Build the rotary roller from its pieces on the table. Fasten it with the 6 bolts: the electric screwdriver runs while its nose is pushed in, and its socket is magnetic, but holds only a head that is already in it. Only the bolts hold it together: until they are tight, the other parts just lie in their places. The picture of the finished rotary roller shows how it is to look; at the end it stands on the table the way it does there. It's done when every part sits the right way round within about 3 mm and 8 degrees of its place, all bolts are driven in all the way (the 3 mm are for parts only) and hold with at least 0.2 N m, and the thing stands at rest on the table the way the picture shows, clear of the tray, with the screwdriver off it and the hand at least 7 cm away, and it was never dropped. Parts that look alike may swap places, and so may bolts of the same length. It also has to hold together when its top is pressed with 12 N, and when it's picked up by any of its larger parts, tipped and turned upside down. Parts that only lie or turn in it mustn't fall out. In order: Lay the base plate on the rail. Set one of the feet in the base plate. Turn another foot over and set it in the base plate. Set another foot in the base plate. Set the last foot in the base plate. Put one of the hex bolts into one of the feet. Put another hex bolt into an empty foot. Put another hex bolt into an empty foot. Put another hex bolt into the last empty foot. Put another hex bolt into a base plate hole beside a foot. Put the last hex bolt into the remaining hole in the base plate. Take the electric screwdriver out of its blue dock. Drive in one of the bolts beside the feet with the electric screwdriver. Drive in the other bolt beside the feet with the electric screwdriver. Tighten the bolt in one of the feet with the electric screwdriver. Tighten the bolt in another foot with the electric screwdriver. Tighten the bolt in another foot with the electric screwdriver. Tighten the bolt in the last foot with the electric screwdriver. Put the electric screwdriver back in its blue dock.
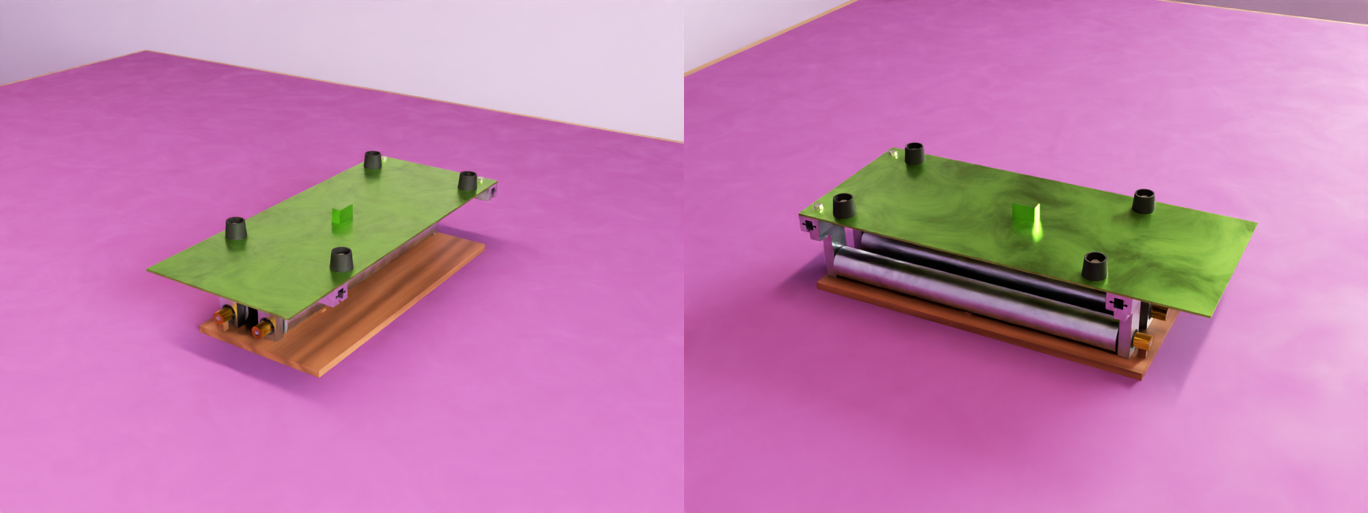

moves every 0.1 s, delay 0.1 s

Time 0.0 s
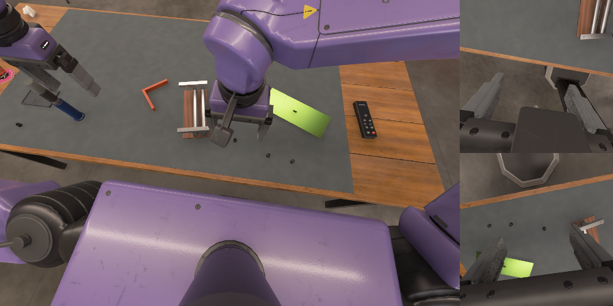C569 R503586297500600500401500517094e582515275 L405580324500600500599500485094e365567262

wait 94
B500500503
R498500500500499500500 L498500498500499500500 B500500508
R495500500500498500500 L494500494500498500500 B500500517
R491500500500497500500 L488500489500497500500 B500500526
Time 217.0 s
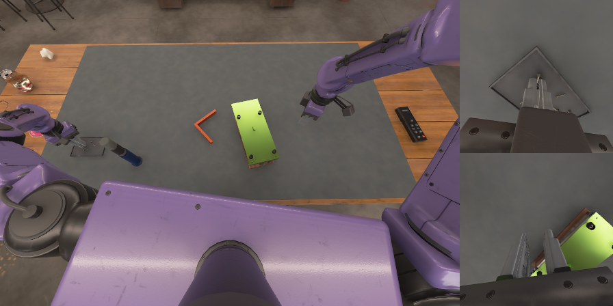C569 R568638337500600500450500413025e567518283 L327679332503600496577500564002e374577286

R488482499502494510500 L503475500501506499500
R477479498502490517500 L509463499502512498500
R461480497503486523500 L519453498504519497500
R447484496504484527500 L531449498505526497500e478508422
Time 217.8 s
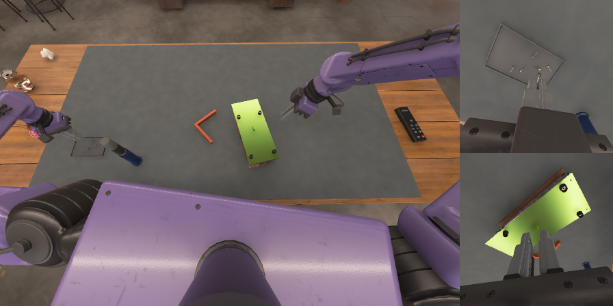C569 R545631336463593501474491404014e586520279 L341657332506600503595493532002e365577258

R431511496503488522500 L565468496505526499500
R432513495503488521500 L568473495505525498500
R432514494503488521500 L570478495504524498500
R432515493503488521500 L571481495504524497500e503506485
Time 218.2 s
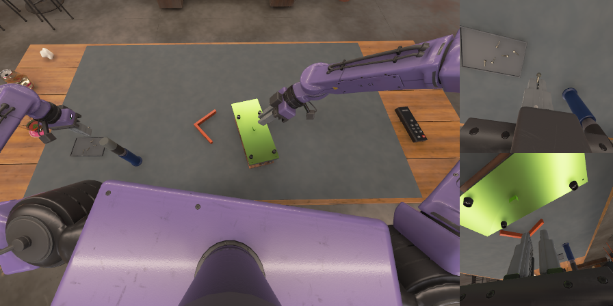C569 R524634335444583497490490401014e592530284 L360647331508599507600492504002e366581245

R432517492503488522500 L574485496504523497500
R433519490504488523500 L575487497504523497500
R434520489504487524500 L576489498504522498500
R438521488504488523500 L575490498504522498500
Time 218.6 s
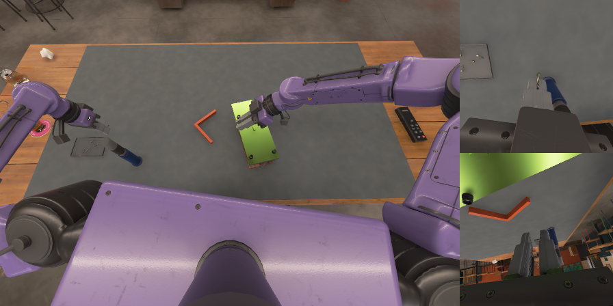C569 R504639332428568491505493400014e593547292 L382642330512599510597490479002e367583241

R444521489503489520500 L575493497504522498500e498497512
R453519491502492516500 L574495497504522497500
R465515493 L575497497504521497500
R477510495 L575498496504521497500
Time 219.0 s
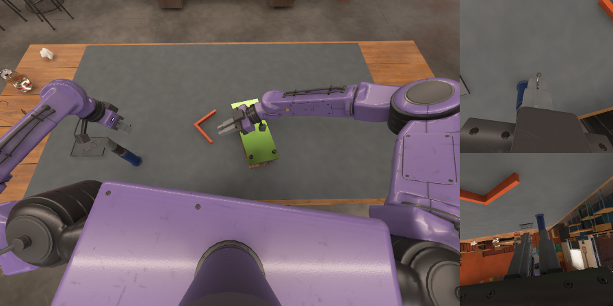C569 R487645329417553484518498402014e590567297 L405640329516598511590490457002e366582244

R488506497 L576500495504522498500
L576502494504523498500
L575504495504524498500
L575507495504524497500
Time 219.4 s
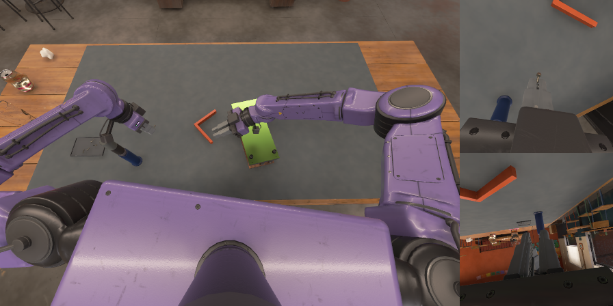C569 R483646329415551483519499402014e587572298 L427640328520597511578492438002e365577254

L575509495505525497500
L575511494505527497500
L573515495506530497500
L570520497506532497500
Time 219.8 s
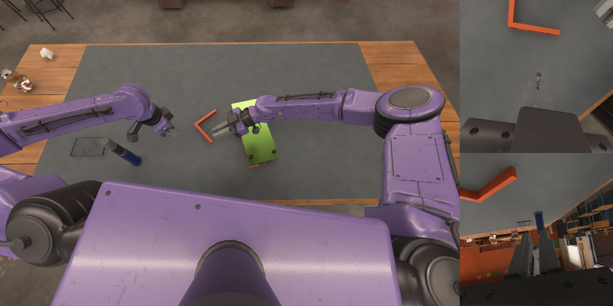C569 R483647329415551483519499402014e587572298 L450642326524596510558494419002e368567274

L564521500506532497500
L556519502506529497500e538492554
L543512501504522497500
L530507500503515497500
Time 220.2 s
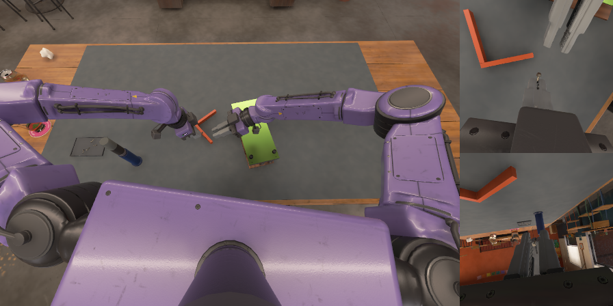C569 R483646329415551483519499402014e587572298 L468648326529595508529499404002e380559295

L517502500
hold
hold
hold
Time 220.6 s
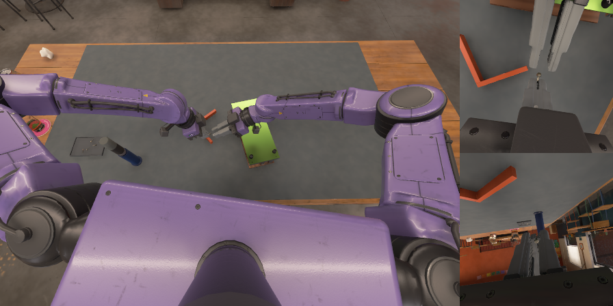C569 R483646329415551483519499402014e587572298 L474648327532594507520500402002e385559301

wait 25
R499500500
R497501501
R495502500
R493503500
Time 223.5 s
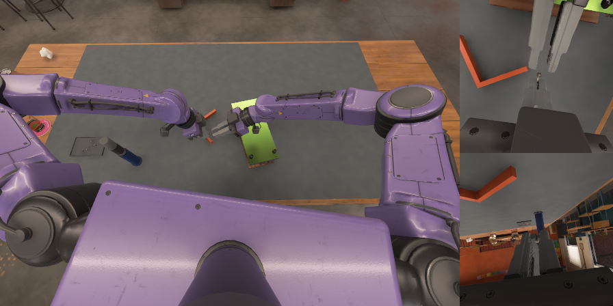C569 R482646329415551483519499402014e587572298 L474648326532594507520500402002e385559301

R494503500
R495502500
R497501500
hold
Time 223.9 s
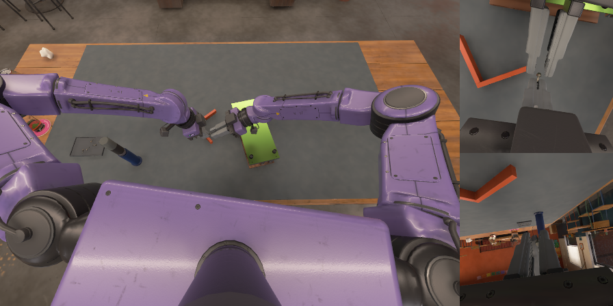C569 R481647329415551483519499402014e585573299 L474648326532594507520500402002e385559301

hold
R499500500500500500486
hold
hold
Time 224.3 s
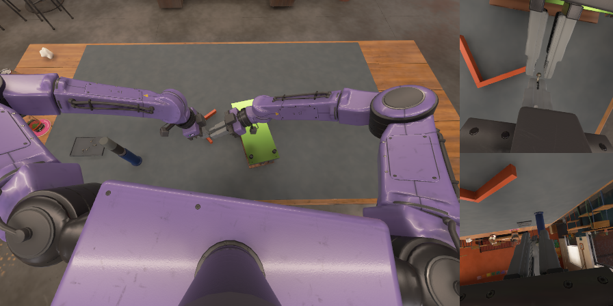C569 R480647329415551483519499402006e585573299 L474648327532594507520500402002e385559301

R500500500 L501500499
hold
hold
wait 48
L500500499500500500515
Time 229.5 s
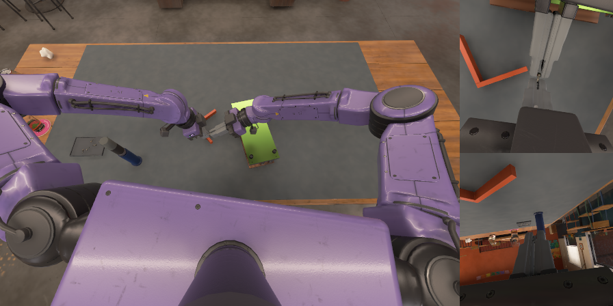C569 R480647329415551483519499402005e585573299 L474648326532594507520500402002e385559301

L500500499500500500510
L500500500
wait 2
R501500500 L495499499499499501500
R503499500e499496500 L489496498499498501500
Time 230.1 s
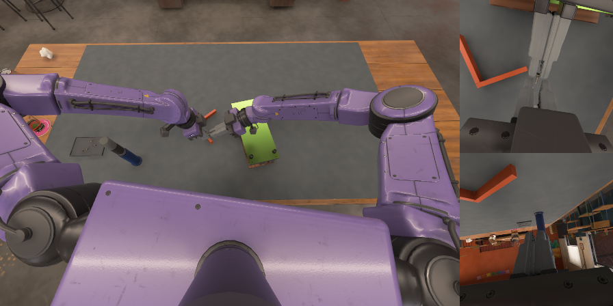C569 R480647329415551483519499402005e585573299 L474648326532594507520500402012e385559301

R508496501501498499500 L476490496498494502500e482499479
R516492501503496497500 L464482495496490504500
R527490500507490493500 L451475494494485505500
R538486498512484489500 L443468494492482506500
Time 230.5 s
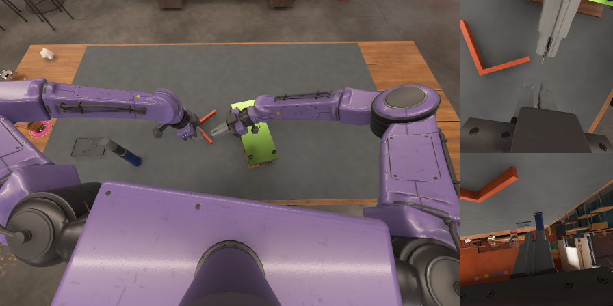C569 R483647329416552482521500402005e585572299 L467646325529595506527498404012e381559296

R550486494516477485500 L438465494492481507500
R559488491519473481500 L435466494491481507515
R567491488521470479500 L433468494492483506500
R571494486522469479500e506445484 L432471495492484506500
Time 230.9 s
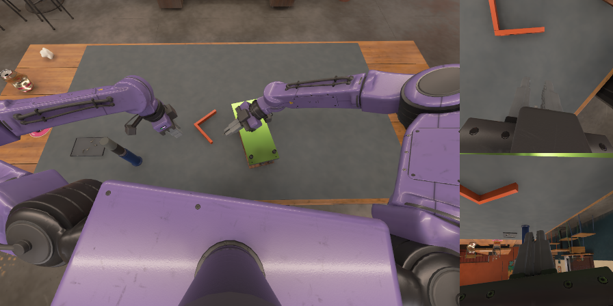C569 R497643327430567475542511410005e589560297 L448636324522597504545493411027e370563278

R574497484521469479500 L430472496493485506500
R575500482521469479500 L429473496493485506500
R572506482522469478500 L428475497493486506500
R569511483522469477500 L429477497494486506500
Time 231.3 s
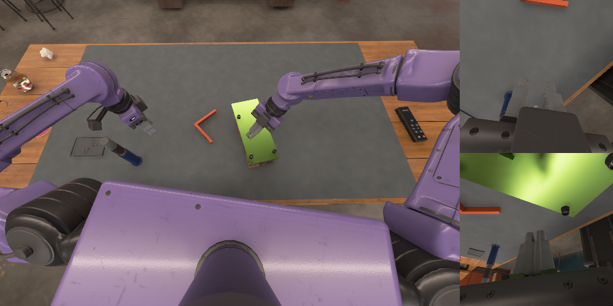C569 R519642322455586475571517432005e591544292 L427627324517599500559490420027e366576260

R561517486523468477500 L428479497494487506500
R553522489523468477500 L427480497494487506500
R541525493521470479500 L426480496494486506500
R530526496518475482500 L426480497494486506500
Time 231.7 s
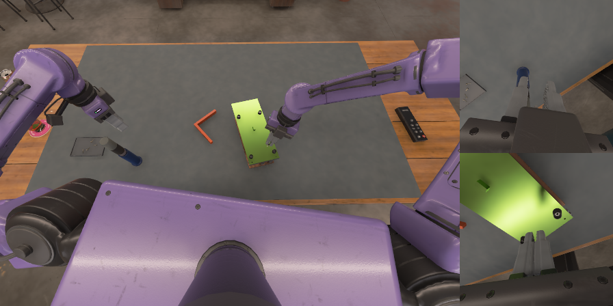C569 R537647317484598487592510462005e589532287 L406620323512599497570489430027e366582251

R519523498513481487500 L426480497493486505500
R511520499508488492500 L426480497493486505500
R506516499 L426481497493486505500
R503513500 L426483496494485506500
